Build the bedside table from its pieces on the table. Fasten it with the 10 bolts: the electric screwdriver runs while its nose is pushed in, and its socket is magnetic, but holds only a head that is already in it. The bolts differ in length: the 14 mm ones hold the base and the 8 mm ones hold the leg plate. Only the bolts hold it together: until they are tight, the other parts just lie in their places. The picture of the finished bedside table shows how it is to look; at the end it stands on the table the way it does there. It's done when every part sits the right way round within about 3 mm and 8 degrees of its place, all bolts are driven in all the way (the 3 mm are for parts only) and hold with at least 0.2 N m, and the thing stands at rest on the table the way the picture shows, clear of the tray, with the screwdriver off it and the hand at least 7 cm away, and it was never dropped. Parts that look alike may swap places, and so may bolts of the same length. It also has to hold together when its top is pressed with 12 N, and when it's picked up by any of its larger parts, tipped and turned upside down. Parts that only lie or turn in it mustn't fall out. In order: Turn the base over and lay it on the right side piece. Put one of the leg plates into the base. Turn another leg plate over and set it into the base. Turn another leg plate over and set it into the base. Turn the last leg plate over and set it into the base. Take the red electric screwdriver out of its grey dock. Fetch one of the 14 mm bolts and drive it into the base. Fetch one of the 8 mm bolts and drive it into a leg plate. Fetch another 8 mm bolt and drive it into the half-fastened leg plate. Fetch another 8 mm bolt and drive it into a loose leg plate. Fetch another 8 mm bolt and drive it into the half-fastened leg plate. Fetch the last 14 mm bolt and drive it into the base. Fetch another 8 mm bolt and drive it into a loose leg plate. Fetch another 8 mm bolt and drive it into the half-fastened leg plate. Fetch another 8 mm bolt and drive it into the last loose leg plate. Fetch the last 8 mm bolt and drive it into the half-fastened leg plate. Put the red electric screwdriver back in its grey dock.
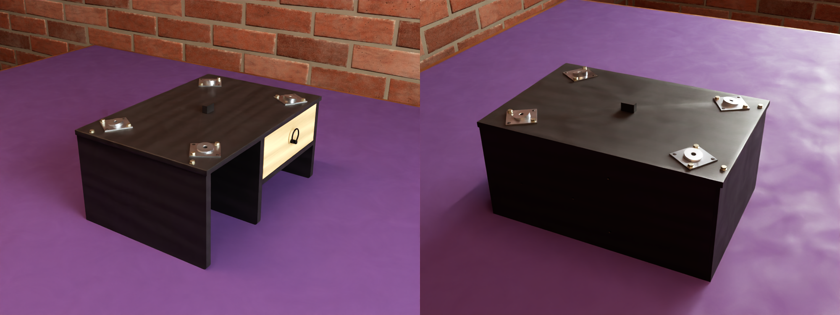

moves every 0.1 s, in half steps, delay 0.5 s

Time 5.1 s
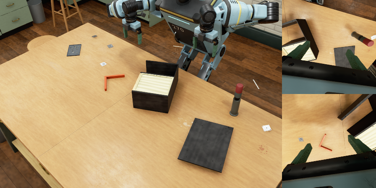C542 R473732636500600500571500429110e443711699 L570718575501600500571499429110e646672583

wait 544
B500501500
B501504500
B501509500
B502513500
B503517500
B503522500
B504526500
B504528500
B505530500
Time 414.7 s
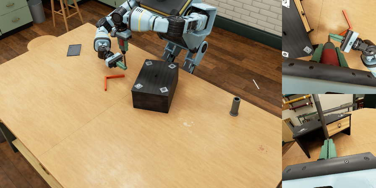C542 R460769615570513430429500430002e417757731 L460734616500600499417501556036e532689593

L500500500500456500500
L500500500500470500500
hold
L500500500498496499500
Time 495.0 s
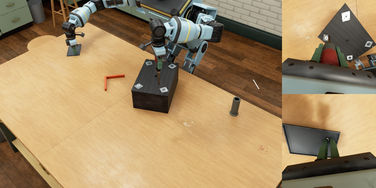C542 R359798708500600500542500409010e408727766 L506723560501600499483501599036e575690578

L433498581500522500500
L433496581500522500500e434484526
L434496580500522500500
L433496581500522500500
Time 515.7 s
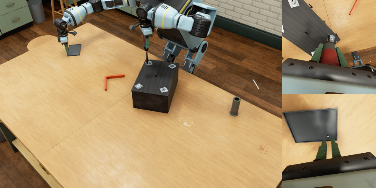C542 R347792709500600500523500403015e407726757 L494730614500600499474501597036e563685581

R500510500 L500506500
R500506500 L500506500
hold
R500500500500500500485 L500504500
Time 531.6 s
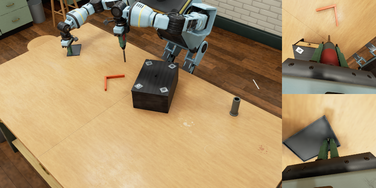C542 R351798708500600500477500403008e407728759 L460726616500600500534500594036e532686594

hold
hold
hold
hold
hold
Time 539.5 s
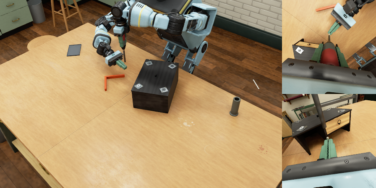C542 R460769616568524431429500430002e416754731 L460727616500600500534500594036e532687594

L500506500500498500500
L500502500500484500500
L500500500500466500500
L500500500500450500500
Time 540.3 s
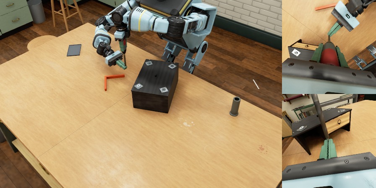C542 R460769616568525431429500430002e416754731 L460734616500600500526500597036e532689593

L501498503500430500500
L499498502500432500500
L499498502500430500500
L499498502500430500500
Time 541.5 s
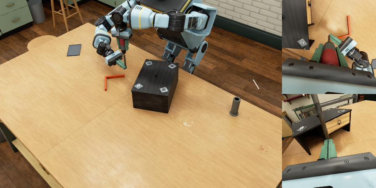C542 R460769616568524431429500430001e416754731 L460734617500600500404500528036e534682595

L500500500
hold
R500498500498500499500
hold
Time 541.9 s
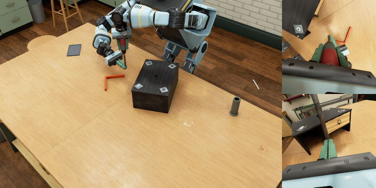C542 R460769616568524431429500430002e416754731 L460734617500600499401500487036e534680596

hold
hold
hold
hold
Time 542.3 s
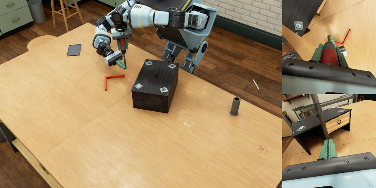C542 R460769616568524431429500430002e416754731 L460734617500600499401500483036e534680597

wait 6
R500500500500500500514
hold
hold
hold
hold
R498500503 L500492500
R493496508 L500486500
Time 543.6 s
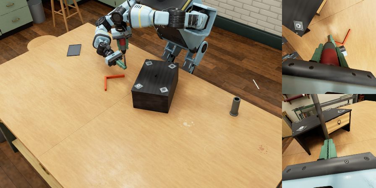C542 R460769616568524431429500430012e416754731 L460734617500600499401500483036e534680596

R483492520502500504500 L500476500
R473490533506500506500e480468530 L500468500
R462486549513500513500 L503460502500504500500
R452486562521500519500 L508460502500508500500
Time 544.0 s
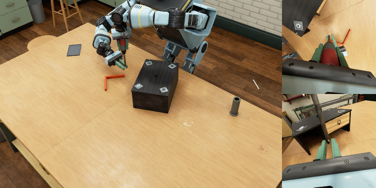C542 R460769616568524431429500430016e416755731 L460734617500600499401500483036e534680597

R447484573525500524500 L520468505500520500500
R446482580528498528500 L534480506500536500500
R446482584531498530500 L545488506500550500500
R445484586531500530500 L554494507500560500500
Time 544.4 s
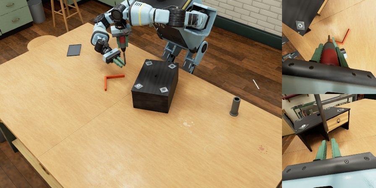C542 R454767623567531432429500430016e412748738 L460728617500600499401500484036e534677598

R444482587531500530500 L559498510500564500500
R445480588531498530500 L559498510501564498500
R447478589531498530500e502448540 L559498507501564498500e542506476
R447478589531498530500 L559498507500564500500
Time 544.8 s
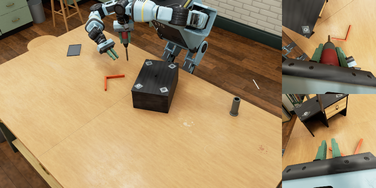C542 R442763641558557442429500430016e407732750 L467723618500600499400500510036e539676595

R447476589531500530500 L559496510500562500500
R447478589531500530500 L559498510501562498500
R449476590531498530500 L555500509501560498500
R448476592531498530500e509472531 L550504509500556500500
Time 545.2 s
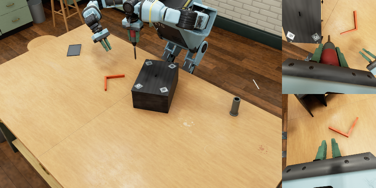C542 R430759660542580457429500430016e407720761 L480723620500600499417500556036e549678589

R451476587529500529500 L540512507500544500500
R456478578529500526500 L526520506500528500500
R464484560523498520500 L514524504501514498500
R474486540515498514500 L506520501
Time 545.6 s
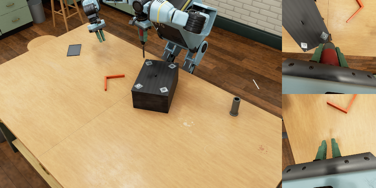C542 R418754680522595477429499430016e408713769 L493723622500600500452500588036e558681584

R485492521509500508500 L502514501
L500506500
R499500502
hold
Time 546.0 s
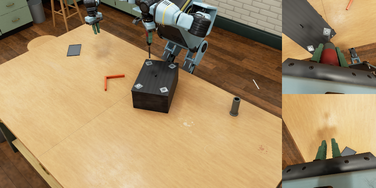C542 R408749697503600496429499430016e410710775 L499727623500600500474500597036e562684581

L500498500
hold
hold
hold
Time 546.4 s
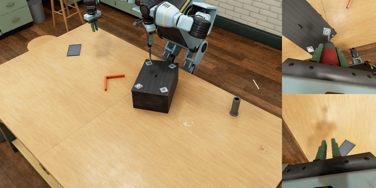C542 R406748700500600500429499430016e410709775 L499730623500600500474500597036e562686581

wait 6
L500500500
hold
L502500501
L502502501
L502504501
L502506501
L500506500
L500510500
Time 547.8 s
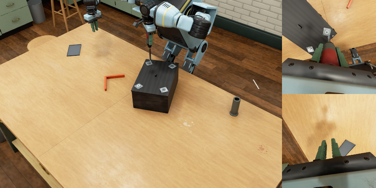C542 R406748700500600500429499430016e410709775 L499730623500600500474500597036e562686581

L500510500
L500508500
hold
hold
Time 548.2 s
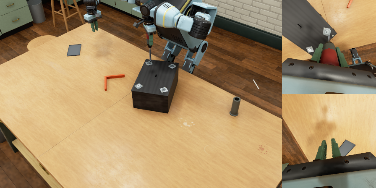C542 R406748700500600500429499430016e410709775 L500731623500600500474500597036e562686581

hold
hold
hold
hold
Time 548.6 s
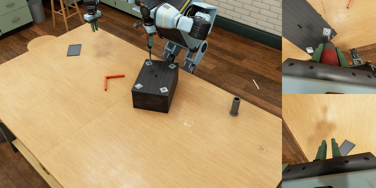C542 R406748700500600500429499430016e410709775 L499732623500600500474500597036e562687581

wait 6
L500504500
L500506500
L500508500
L500508500
L500508500
L500510500
hold
hold
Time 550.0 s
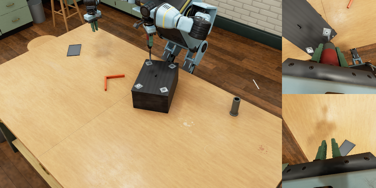C542 R406748700500600500429499430016e410709775 L499732623500600500474500597036e562687581

L500508500
hold
hold
L499508502
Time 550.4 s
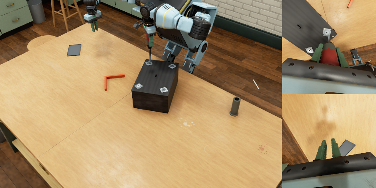C542 R406748700500600500429499430016e410709775 L499733623500600500474500597036e562687580

hold
L501508503500500500500
hold
L500508500
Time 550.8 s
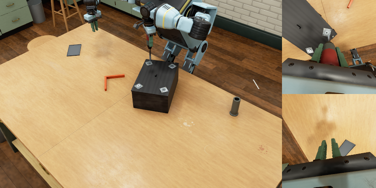C542 R406748700500600500429499430016e410709775 L499733623500600500474500597036e562687580

hold
hold
hold
L500508500
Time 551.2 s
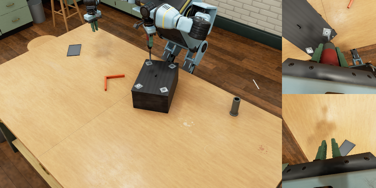C542 R406748700500600500429499430016e410709775 L499733624500600499474501597036e562687581

hold
hold
hold
hold
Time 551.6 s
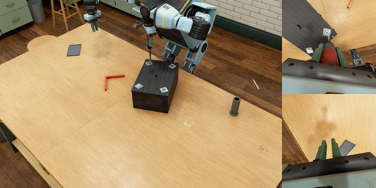C542 R406748700500600500429499430016e410709775 L499733624500600499474501597036e562687580

L500508500
hold
hold
hold
